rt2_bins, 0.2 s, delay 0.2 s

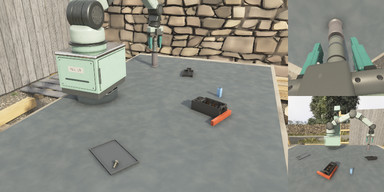R 78 575 136, -1 0 -100, -61 -80 1, 58. Camera 638 -919 476, -36 84 -40, 92 39 -1

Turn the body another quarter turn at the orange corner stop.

0 128 128 133 128 128 128 97
